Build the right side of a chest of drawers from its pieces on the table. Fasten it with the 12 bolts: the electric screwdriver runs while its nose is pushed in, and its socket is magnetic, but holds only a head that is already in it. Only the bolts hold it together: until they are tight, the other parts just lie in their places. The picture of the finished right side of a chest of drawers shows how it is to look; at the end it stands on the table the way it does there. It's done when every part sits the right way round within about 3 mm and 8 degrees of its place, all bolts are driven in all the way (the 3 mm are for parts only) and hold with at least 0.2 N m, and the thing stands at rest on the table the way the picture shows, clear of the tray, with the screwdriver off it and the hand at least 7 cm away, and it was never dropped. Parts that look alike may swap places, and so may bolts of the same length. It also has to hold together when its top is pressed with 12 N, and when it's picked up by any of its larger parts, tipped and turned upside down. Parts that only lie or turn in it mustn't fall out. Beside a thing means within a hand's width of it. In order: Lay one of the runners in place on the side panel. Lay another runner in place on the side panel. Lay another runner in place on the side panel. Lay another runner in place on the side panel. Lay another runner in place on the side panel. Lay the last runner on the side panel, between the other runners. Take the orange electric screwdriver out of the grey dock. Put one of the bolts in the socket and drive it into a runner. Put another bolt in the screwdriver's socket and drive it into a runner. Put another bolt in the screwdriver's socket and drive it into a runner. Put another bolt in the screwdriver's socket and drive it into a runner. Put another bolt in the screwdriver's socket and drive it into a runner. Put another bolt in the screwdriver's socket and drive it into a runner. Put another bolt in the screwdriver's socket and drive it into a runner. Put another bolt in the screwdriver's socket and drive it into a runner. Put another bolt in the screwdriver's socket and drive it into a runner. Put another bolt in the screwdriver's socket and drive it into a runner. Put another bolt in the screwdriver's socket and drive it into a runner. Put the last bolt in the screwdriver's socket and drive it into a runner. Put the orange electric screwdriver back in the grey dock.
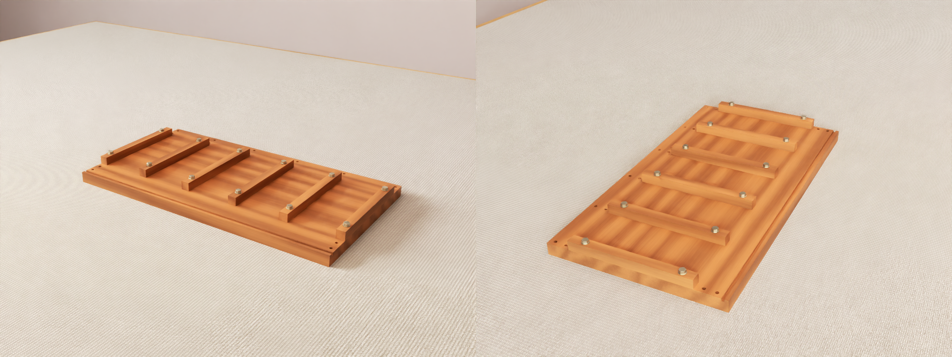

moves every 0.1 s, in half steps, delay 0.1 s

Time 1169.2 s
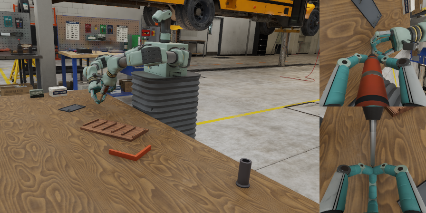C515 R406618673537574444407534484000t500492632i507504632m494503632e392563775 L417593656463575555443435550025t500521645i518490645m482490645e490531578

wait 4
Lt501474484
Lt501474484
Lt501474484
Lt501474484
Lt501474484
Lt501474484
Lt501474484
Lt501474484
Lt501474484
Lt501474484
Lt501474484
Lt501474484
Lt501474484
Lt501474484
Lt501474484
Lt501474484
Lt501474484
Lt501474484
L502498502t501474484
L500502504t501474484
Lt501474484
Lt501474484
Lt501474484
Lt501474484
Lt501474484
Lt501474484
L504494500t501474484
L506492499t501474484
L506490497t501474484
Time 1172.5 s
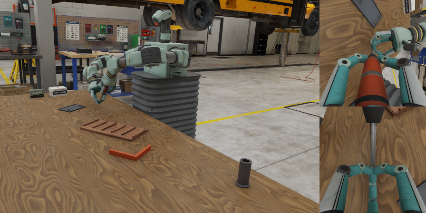C515 R406618673537574444407534484000t500492632i507504632m494503632e392563775 L417594656463575555443435550025t500521645i518490645m482490645e489531578

L506488495t501474484
Lt501474484
Lt501474484
Lt501474484
Lt501474484
Lt501474484
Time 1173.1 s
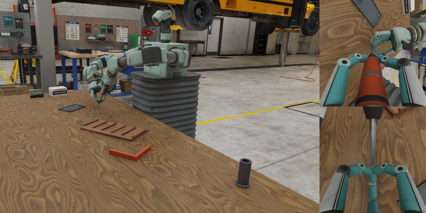C515 R406618673537574444407534484000t500492632i507504632m494503632e392563775 L417593656463575555443435550025t500521645i518490645m482490645e490531578

Lt501474484
Lt501474484
Lt501474484
Lt501474484
Lt501474484
Lt501474484
Lt501474484
Lt501474484
Lt501474484
Lt501474484
Lt501474484
Lt501474484
Lt501474484
Lt501474484
Lt501474484
Lt501474484
Lt501474484
Lt501474484
Lt501474484m537517469
Lt501474484
Lt501474484
Lt501474484
Lt501474484
Lt501474484
Lt501474484
Lt501474484
Lt501474484
Lt501474484
Lt501474484
Lt501474484
Lt501474484
Lt501474484
Lt501474484
Lt501474484
Lt501474484
Lt501474484
Lt501474484
Lt501474484
Lt501474484
Lt501474484
Lt501474484
Lt501474484
Lt501474484
Lt501474484
Lt501474484
Lt501474484
Lt501474484
Lt501474484
Lt501474484
Lt501474484
Lt501474484
Lt501474484
Lt501474484
Lt501474484
Lt501474484
Lt501474484
Lt501474484
Lt501474484i464519470
Lt501474484
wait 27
Lm537517470
hold
Rt500502499i497498498m502499499
Rt500501500i499499500m501500500
Rt500495500i504502500m496503500 L504494502
Rt500496500m496503500 Lt501474485
Rm496502500 Lt501474485
Li464520470
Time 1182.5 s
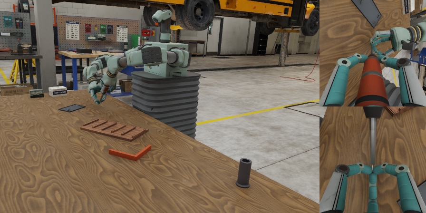C515 R406618673537574444407534484003t500490632i508505632m492505632e392563775 L417593656463575555443435550025t500521645i517490645m482490645e490531578

Rt500497500i503502500m497502500 L502496500
L502494498
Rm498501500 L504492496
L509486493
L514480483498498500500e515486493
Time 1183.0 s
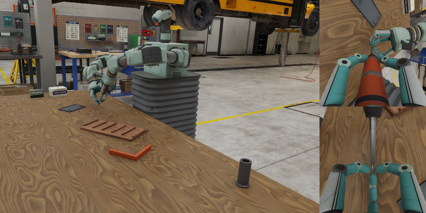C515 R406618673537574444407534484013t500485633i513507632m487508632e392563775 L417592656463575555443435550025t500521645i518490645m482490645e490531578

L521472468494498495500
R504498500 L527470448491496491500
L537470423483492482500
R502502502 L545474403478488476500
R497504506502502500500 L550474386472486471500
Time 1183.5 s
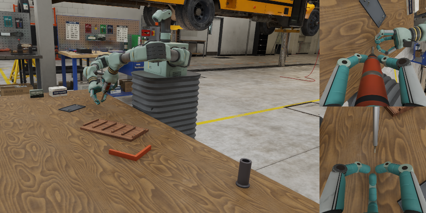C515 R406618673537574444407534484014t500485633i513507632m487507632e392563775 L421588647465579550438441551025t500521645i518490645m482490645e495526575

R491508511506506499500 L553476378469484469500e545434496
R481510516516518495500 L551476374467482469500
R470508519527532490500 L551478374467482469500
R458500520543550486500 L551478372467482469500
R448490518554566483500 L551480372464480471500t501474484
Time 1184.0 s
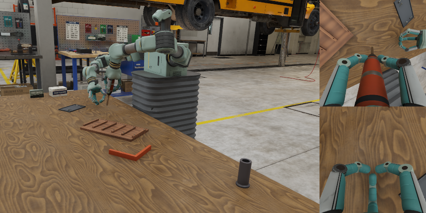C515 R403620676534578448407538496014t500485633i513507632m487507632e392562775 L431585622478593529423465553025t500521645i518490645m482490645e505514574

R442482515562580481500 L551482372464480471500t501474484e519446514
R440480515566590484500 L549484376464480473500
R438478517563596489500 L544494391468484477500
R438476517563600493500 L536506411472486481500
R438476517558602499500 L525520440
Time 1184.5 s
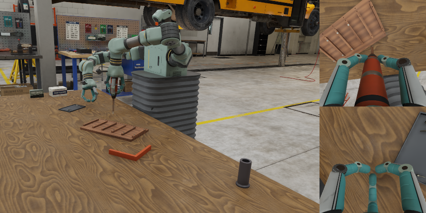C515 R391618679520593468428536559014t500485633i513508632m487507632e388555768 L441583598493600506413491548025t500521645i518490645m482490645e510505576

R438478515554604505500 L515530465487494493500e491526493
R443484513547598510500 L507526485
R449492512541588512500 L505518494
R461502511531568511500
R473508508521548510500 L502500502500500500500
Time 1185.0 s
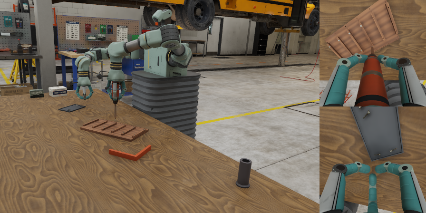C515 R379615682504600493481507598014t500485633i513508632m487507632e385547757 L443588591497600499411498545025t500521645i518490645m482490645e510507575

R485510507
R494506503506512505500
L502494502
hold
hold
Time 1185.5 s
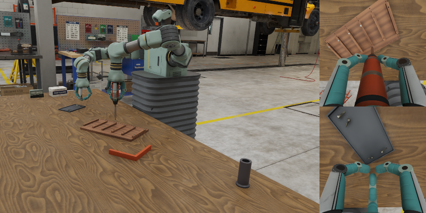C515 R376617683500600500497500600014t500485633i513508632m487507632e385546752 L443589592497600499411498545025t500521645i518490645m482490645e510508575

hold
hold
hold
hold
hold
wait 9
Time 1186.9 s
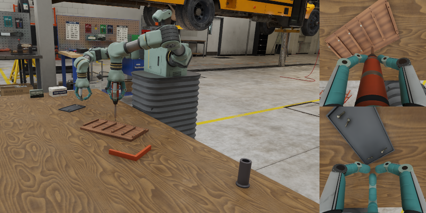C515 R376617683500600500497500600014t500485633i513508632m487507632e385546752 L443589591497600499411498545025t500521645i518490645m482490645e510507575

hold
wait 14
L502496502
L500498502
L498502500
L496504498
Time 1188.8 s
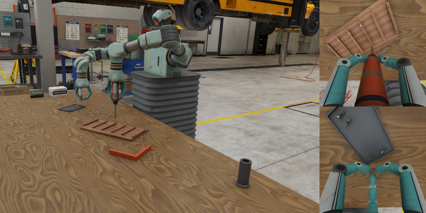C515 R376617683500600500497500600014t500485633i513508632m487507632e385546752 L443589591497600499411498545025t500521645i518490645m482490645e510508575

L498506498i464519471
L498506498
hold
L502500500t501474485
Lt501474485
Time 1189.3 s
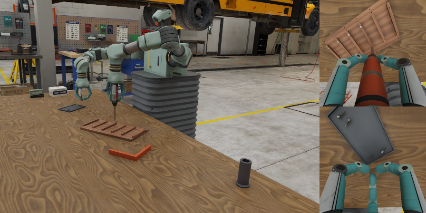C515 R376617683500600500497500600014t500485633i513508632m487507632e385546752 L442591591497600499411498545025t500521645i518490645m482490645e509509575

hold
Lt501474484m537518469
L502496502t501474484
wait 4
L502498502
L502502500
L502504500
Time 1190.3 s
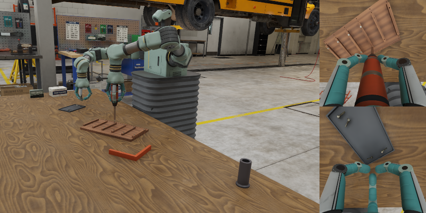C515 R376617683500600500497500600014t500485633i513508632m487507632e385546752 L442591591497600499411498545025t500521645i518490645m482490645e509509575

hold
L502500502
Lt501474485
Lt501474485
hold
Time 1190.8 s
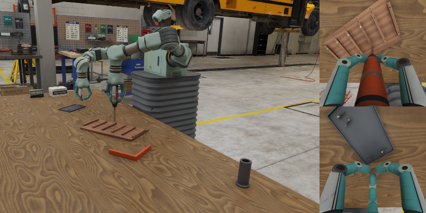C515 R376617683500600500497500600014t500485633i513508632m487507632e385546752 L442592591497600499411498545025t500521645i518490645m482490645e509510574

hold
Lt501474484
Lt501474484
hold
L502498502t501474485
L502502502t501474485
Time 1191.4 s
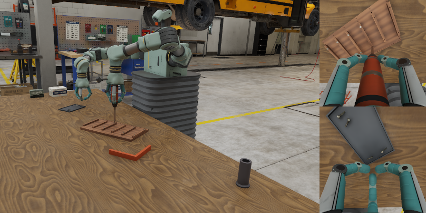C515 R376617683500600500497500600014t500485633i513508632m487507632e385546752 L442592591497600499411498545025t500521645i518490645m482490645e509510574

L502504502
L502506502
L502504502t501474484
Lt501474484
hold
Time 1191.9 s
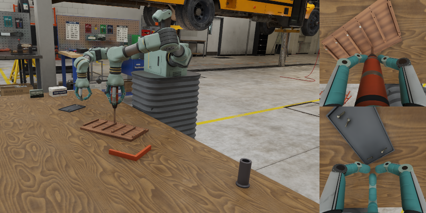C515 R376617683500600500497500600014t500485633i513508632m487507632e385546752 L442594591497600499411498545025t500521645i518490645m482490645e508511574

Lt501474485
Lt501474485
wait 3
L502496502
L502500502
L502504502
L502508502
L502512502t501474485
L502512500t501474485
L502510500t501474485
Lt501474485m537518470
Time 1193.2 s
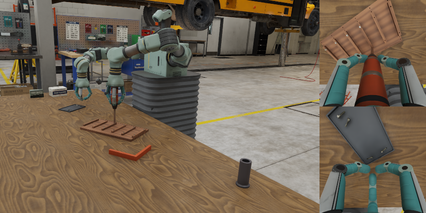C515 R376617683500600500497500600014t500485633i513508632m487507632e385546752 L442595591497600499411498545025t500521645i518490645m482490645e508511574

L502508502t501474485
R502498500 Lt501474485
Lt501474485
Lt501474485
Lt501474485
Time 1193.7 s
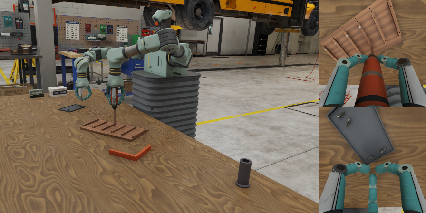C515 R376617683500600500497500600014t500485633i513508632m487507632e385546752 L442595591497600499411498545025t500520645i517490645m482490645e507511574

Lt501474485
L504508502t501474485
Lt501474485
Lt501474485
Lt501474485
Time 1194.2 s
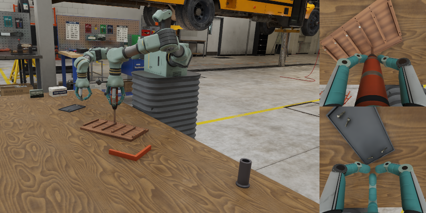C515 R376617683500600500497500600014t500485633i513508632m487507632e385546752 L442596591497600499411498545025t500520645i518490645m482490645e507512574

Lt501474485
Lt501474485
L502508500t501474485
Lt501474485
Lt501474485
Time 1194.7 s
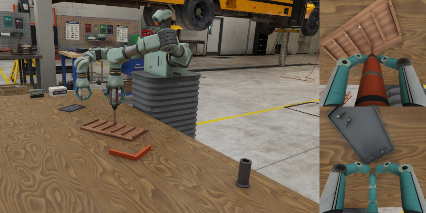C515 R376617683500600500497500600014t500485633i513508632m487507632e385546752 L442596591497600499411498545025t500521645i518490645m482490645e507512574

Lt501474485
Lt501474485
Lt501474485
L502508502t501474485
Lt501474485
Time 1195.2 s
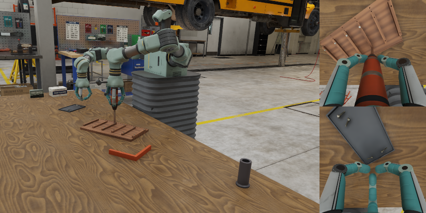C515 R376617683500600500497500600014t500485633i513508632m487507632e385546752 L442596591498600499411498545025t500520645i517490645m482490645e507512574

Lt501474485
Lt501474485
hold
L504506500
hold
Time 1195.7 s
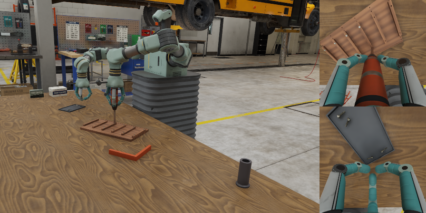C515 R376617683500600500497500600014t500485633i513508632m487507632e385546752 L442596591498600499411498545025t500520645i517490645m482489645e507512574

hold
L504508502t501474485
Lt501474485
Lt501474485
Lt501474485
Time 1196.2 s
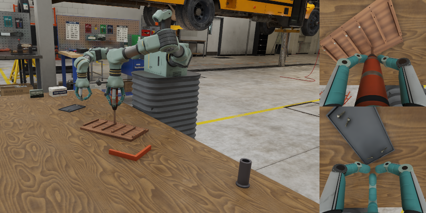C515 R376617683500600500497500600014t500485633i513508632m487507632e385546752 L442596591497600499411498545025t500520645i518490645m482489645e507512574

Lt501474485
Lt501474485
Lt501474485
Lt501474485
Lt501474485
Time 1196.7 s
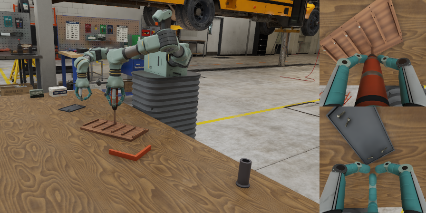C515 R376617683500600500497500600014t500485633i513508632m487507632e385546752 L442597591497600499411498545025t500520645i518490645m482489645e507512574

L502506500t501474485
Lt501474485
Lt501474485
Lm538517470
L504506502
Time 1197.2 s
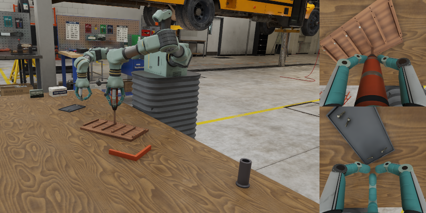C515 R376617683500600500497500600014t500485633i513508632m487507632e385546752 L442597591497600499411498545025t500520645i517489645m482490645e507512574

hold
Lm538517470
Li464521470
hold
hold
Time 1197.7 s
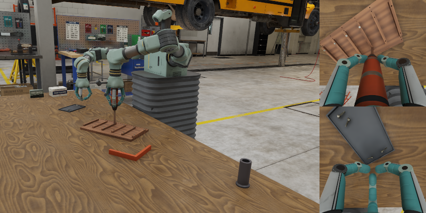C515 R376617683500600500497500600014t500485633i513508632m487507632e385546752 L442597591497600499411498545025t500520645i517489645m482490645e507512574

hold
hold
Lm538516470
L502498502
L504492502502500500500i465521470
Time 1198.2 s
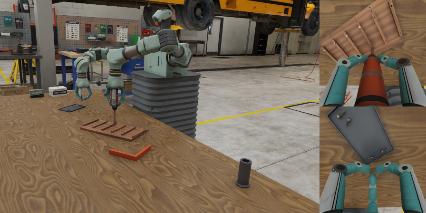C515 R376617683500600500497500600014t500485633i513508632m487507632e385546752 L442597591497600499411498545025t500520645i517489645m482490645e507512574

L504490500504500502500
L506492497508500503500
L511494491511500507500
L513494487515500509500
L516496483519500514500
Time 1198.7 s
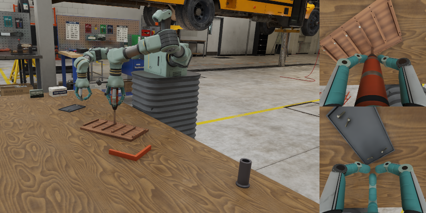C515 R376617683500600500497500600014t500485633i513508632m487507632e385546752 L442596590497600501411497545025t500521645i517490645m482490645e509512573

L518496481521500514500
L518498479523500514500
L518498479523500514500
L516498479523500514500
L516498481523500514500
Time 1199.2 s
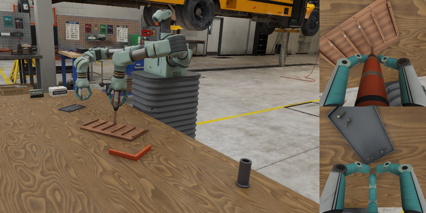C515 R376617683500600500497500600014t500485633i513508632m487507632e385546752 L445596587488598513411484544025t500521645i517490645m482490645e520518569

L516498481521500514500
L514498483519500514500
L511496485515500511500
L509494489513500509500
L507488493509500507500
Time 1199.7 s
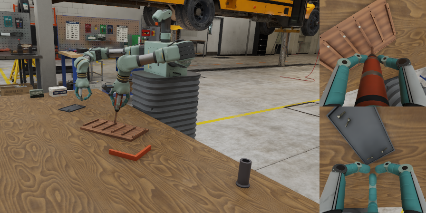C515 R376617683500600500497500600014t500485633i513508632m487507632e385546752 L447597583479594527414469540025t500521645i517490645m482490645e529524567

L506484497508500505500
L504476498
L504468500
L502462502
L502462502
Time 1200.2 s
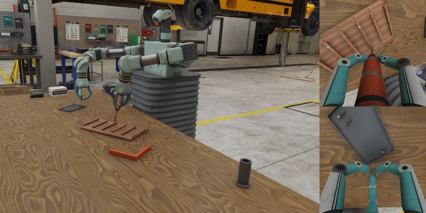C515 R376617683500600500497500600014t500485633i513508632m487507632e385546752 L448594582476592532415465538025t500521645i518490645m482490645e531525567

L502468502
L502474502
hold
hold
hold
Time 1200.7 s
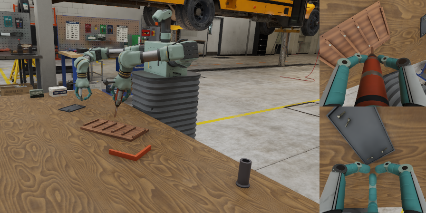C515 R376617683500600500497500600014t500485633i513508632m487507632e385546752 L448589582476592532415464538025t500521645i518490645m482490645e532523567

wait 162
R500500502
R498504500
R492518497500496500500
R487532493500492500500
R485542493500490500500
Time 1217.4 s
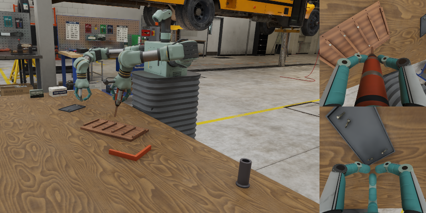C515 R375618682500600500496500600014t500485633i513508632m487507632e385547752 L448589582476592532415464538025t500521645i518490645m482490645e532523567

R485542493 L500494502
R490534495498494500500
R496526498
R498514500
Rt500503500i498499500m502499500
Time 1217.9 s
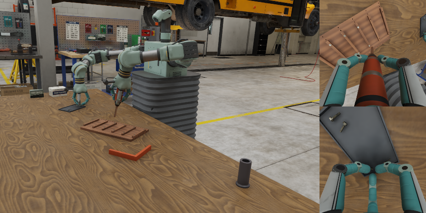C515 R373626681500600500492500600014t500485633i513508632m487507632e385551749 L448589582476592532415464538025t500521645i518490645m482490645e532523567

R502502502t500502499i498499499m502499499
R502500502t500504498i495497497m505497497
Rt500505497i493496496m507496496
Rt500504498i495497497m505497497
Rt500503499i496498498m504498498
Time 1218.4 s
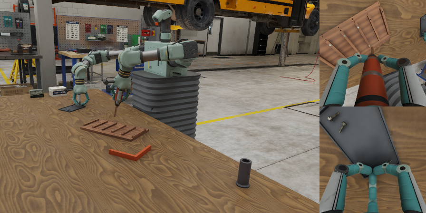C515 R373627681500600500491500600004t500489631i509505630m491505630e385552749 L448589582476592532415464538025t500521645i518490645m482490645e532523567

Rt500503499i496498498
Rm504498498
hold
Rt500503499i496498498
hold
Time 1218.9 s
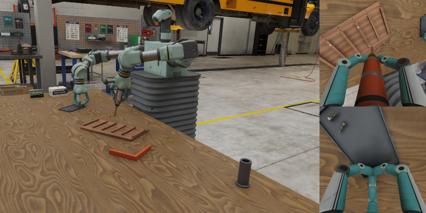C515 R373627681500600500491500600000t500492630i507504630m493503630e385552749 L448589582476592532415464538025t500521645i518490645m482489645e532523567

Ri496498498m504498498
hold
hold
hold
R496498500t500503499i496497498m504498498
R490500499
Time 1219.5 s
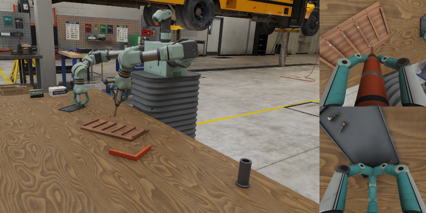C515 R373627681500600500491500600000t500492631i506504630m494503630e385552749 L448589582476592532415464538025t500521645i518490645m482490645e532523567

R502498502i495497497
Rt500504498m505497497
hold
hold
Rm505497497
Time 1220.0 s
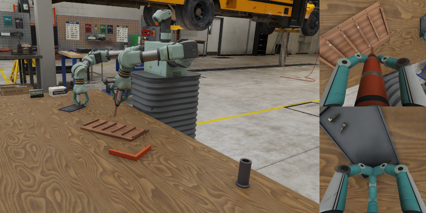C515 R372627681500600500491500600000t500493631i506504631m494504630e385552749 L448589582476592532415464538025t500521645i518490645m482490645e532523567

hold
hold
R490500499
R474502496
R464504493
